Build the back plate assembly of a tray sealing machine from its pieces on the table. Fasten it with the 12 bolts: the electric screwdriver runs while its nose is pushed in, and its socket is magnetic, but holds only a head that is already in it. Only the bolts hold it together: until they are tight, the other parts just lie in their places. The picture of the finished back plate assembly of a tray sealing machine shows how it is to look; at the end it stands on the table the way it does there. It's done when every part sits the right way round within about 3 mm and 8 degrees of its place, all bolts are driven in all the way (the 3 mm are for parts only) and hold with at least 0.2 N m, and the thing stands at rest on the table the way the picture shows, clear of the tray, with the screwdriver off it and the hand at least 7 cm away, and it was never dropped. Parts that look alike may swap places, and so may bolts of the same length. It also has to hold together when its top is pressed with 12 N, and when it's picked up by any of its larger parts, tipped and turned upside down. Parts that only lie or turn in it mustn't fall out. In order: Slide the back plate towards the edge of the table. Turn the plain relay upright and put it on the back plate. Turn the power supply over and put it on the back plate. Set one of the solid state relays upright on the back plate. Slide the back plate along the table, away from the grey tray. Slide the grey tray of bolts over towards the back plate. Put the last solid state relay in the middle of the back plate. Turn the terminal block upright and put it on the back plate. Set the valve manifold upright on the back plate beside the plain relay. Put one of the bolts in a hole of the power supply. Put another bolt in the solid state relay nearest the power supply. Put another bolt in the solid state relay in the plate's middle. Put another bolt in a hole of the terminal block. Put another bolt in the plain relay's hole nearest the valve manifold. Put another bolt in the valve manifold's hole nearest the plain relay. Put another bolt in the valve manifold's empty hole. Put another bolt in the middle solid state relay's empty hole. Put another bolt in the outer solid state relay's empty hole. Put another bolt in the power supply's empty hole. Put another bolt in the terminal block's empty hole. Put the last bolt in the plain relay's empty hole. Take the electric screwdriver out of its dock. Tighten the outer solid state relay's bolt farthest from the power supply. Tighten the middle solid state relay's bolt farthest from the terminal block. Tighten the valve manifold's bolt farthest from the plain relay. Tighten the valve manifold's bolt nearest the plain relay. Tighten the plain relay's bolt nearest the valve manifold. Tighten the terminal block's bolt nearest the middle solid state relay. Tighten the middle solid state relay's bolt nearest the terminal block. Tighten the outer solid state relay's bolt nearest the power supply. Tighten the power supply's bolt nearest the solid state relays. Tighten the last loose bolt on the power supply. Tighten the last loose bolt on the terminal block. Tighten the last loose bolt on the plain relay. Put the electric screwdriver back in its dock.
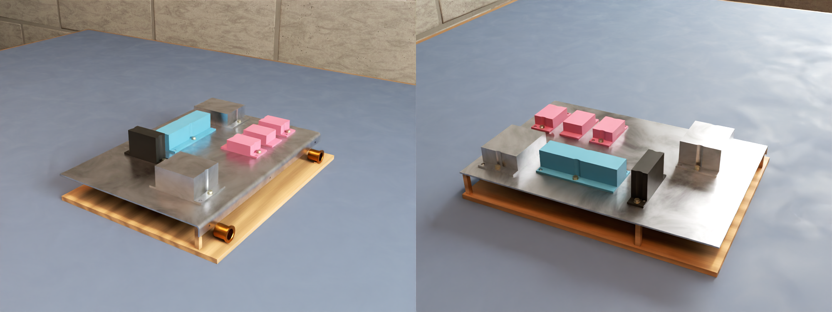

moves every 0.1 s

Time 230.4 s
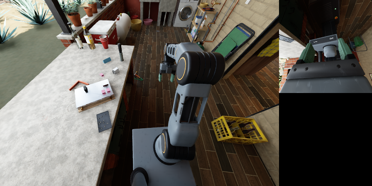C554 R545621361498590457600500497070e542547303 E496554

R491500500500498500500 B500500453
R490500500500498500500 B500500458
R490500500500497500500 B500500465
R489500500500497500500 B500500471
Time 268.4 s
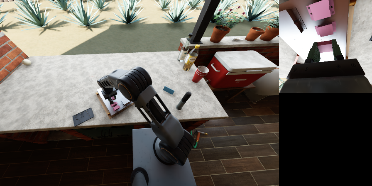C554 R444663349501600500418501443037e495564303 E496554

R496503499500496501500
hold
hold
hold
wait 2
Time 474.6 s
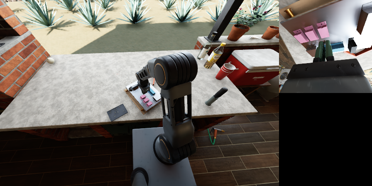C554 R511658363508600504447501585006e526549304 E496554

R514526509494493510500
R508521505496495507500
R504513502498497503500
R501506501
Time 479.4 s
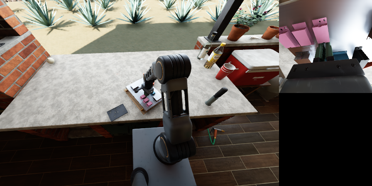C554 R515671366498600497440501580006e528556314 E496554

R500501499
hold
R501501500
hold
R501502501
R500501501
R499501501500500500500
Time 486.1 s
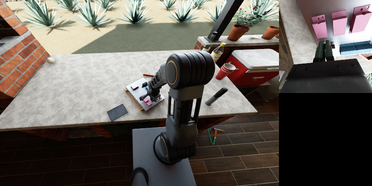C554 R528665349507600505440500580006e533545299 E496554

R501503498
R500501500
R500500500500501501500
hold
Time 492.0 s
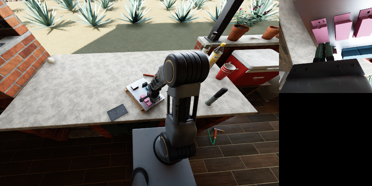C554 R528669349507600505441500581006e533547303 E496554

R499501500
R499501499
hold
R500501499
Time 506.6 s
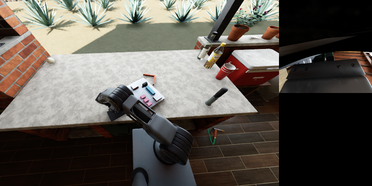C554 R469676330582550473530501595006e479593307 E496554

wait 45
R500498500
R500495500
R501489500501499501500
R503481501501498503500
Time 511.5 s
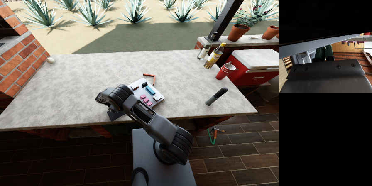C554 R470673329582550474530500595006e479591306 E496554

R505472503501496504500
R507464505502494506500
R511463508502492509500
R517468512502490511500
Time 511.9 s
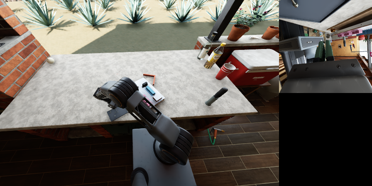C554 R473659332579559483521501598006e485575303 E496554

R524477517502487514500
R530487521502484518500
R535495525501482521500
R538499528500481522500
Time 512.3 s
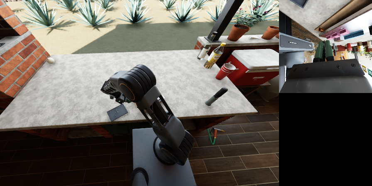C554 R485653341562578500498501600006e501557299 E496554

R538501529498481522500
R537502530497481522500
R536503530495481522500
R535503529494481521500
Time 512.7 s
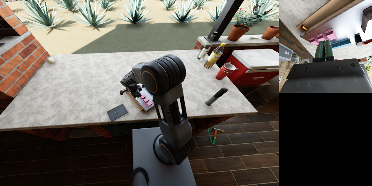C554 R500654352536593509473501596006e518548298 E496554

R531507526493482519500
R527515523492484517500
R521522519493486514500
R514525513494489511500
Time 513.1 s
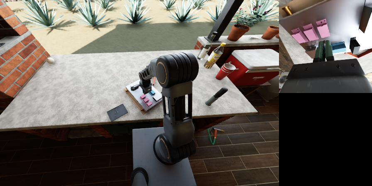C554 R513660364504600502447501585006e528550306 E496554

R508522508496492507500
R504516504498495503500
R501509501499498501500
R500503500
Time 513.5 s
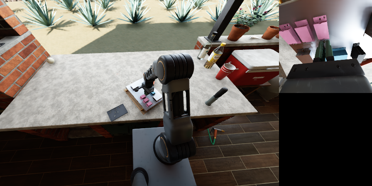C554 R516667366498600497441501581006e529554312 E496554

hold
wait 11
R499501499
R498503498
R499504499
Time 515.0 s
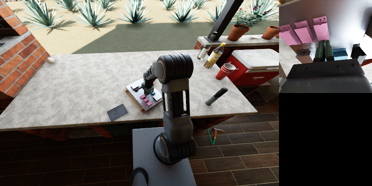C554 R515668366498600497441501581006e529555313 E496554

R500503500
R500502500
R500502500
R500503500
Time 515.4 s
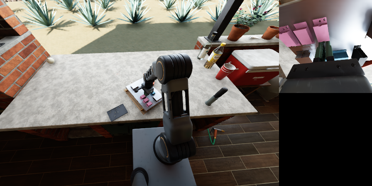C554 R515669366498600497441501581006e529555313 E496554

R500502500
R500502500
hold
R500501500
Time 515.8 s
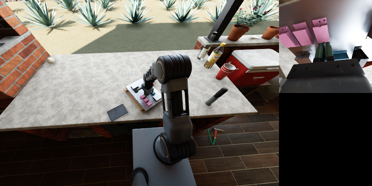C554 R515670366497600497441501581006e528556314 E496554

R500500500
hold
hold
hold
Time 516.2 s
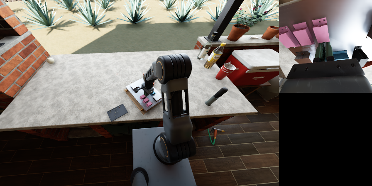C554 R515670366497600497441501581006e528556314 E496554

hold
hold
hold
hold
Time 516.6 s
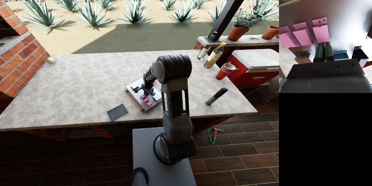C554 R515670366497600497441501581006e528556314 E496554

hold
R500501501
hold
R500501500
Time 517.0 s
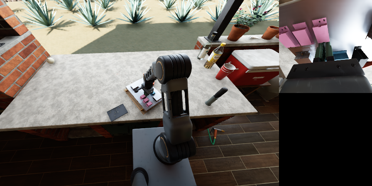C554 R515670366497600497441501581006e528556314 E496554

R500501499
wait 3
R501502500
R501501501
R500501501
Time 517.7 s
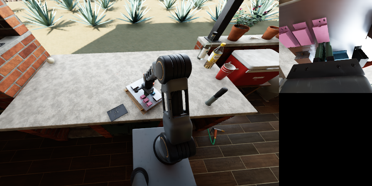C554 R515670366497600497441501581006e529556314 E496554

hold
R499501500
hold
R500502499
R500501499
R501501499
hold
R501501501
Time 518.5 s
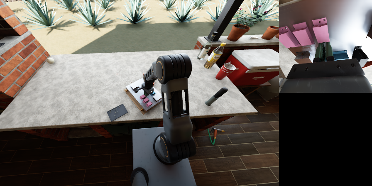C554 R515670366497600497441501581006e529556314 E496554

hold
R499502501
hold
R499501500
R499501499
hold
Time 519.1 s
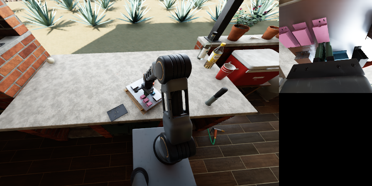C554 R515670366497600497441501581006e528556314 E496554

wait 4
R499501499500500500515
R499501499500500500505
hold
hold
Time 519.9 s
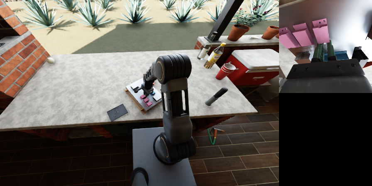C554 R515670366497600497441501581014e528556314 E496554

hold
R500499500
R500497500500500500515
R500494501
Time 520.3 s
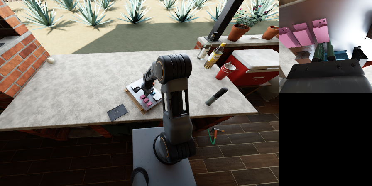C554 R515670366498600497441501581011e528555313 E496554

R501493501
R501493501
R501495500
R501497500
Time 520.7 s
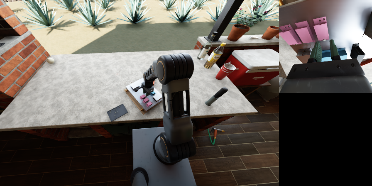C554 R515667366497600497441501581026e529554312 E496554

hold
hold
hold
hold
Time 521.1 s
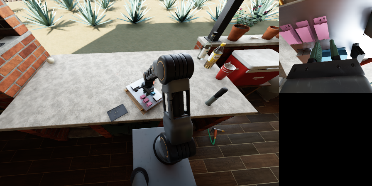C554 R515667366497600497441501581026e529554312 E496554

hold
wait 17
R499497500
R498495499501502500500
R494493495502506498500
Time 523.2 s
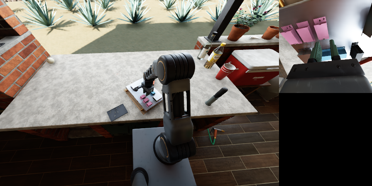C554 R515665366498600498443500582026e529553311 E496554

R488493489503510495508
R481494484505516491500
R476495479505521488500
R473496476505525486500
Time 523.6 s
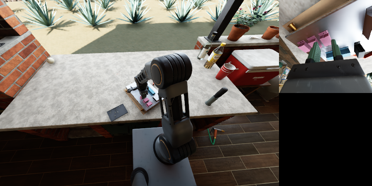C554 R506663358513599504466501594034e523550305 E496554

R470497473504527484500
R466498471502529483500
R463499470501531482500
R462501469499532481500
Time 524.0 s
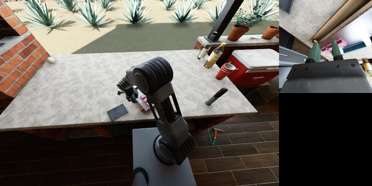C554 R491662345539592496510500600034e510553302 E496554

R461503469496532481500
R461506470494532482500
R461508471492532483500
R460510471489532485500
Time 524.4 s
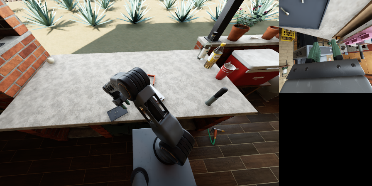C554 R474664332554577466554499584034e495567306 E496554

R459511472488531486500
R460511474486531488500
R462511476486530490500
R469512480487525493500
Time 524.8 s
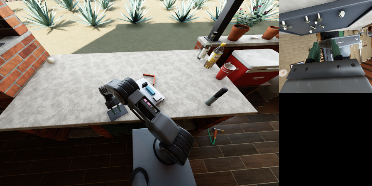C554 R457669320545558432584499554034e485585311 E496554

R476512485489520495500
R486509492493513498500
R493506497497507500500
R497503499
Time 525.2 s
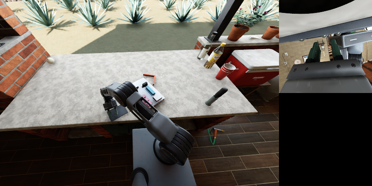C554 R452672317535550421592499540034e483593313 E496554

hold
hold
hold
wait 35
R501501500499500500478
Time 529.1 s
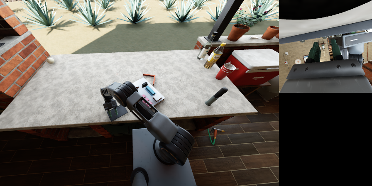C554 R452672317534550421592500540034e483594313 E496554

R501502500
R501502501500501500500
R500502501
R500503501
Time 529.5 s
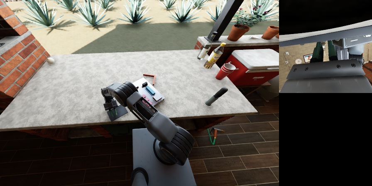C554 R452673317534550420592500539013e483594314 E496554

R500504500
R501504500
R500504500
R500503500
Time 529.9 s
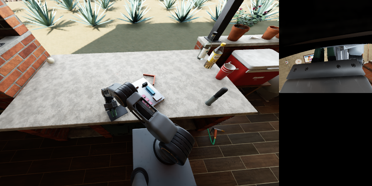C554 R452675317534550420592500539012e483596314 E496554

R500502500
R501502500
R500502500
R500500500
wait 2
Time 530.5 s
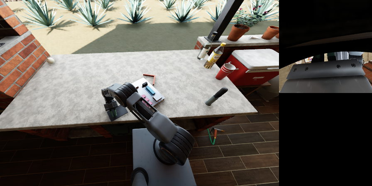C554 R452676317534550420592500539012e483596314 E496554

hold
hold
hold
R500500500500500500488
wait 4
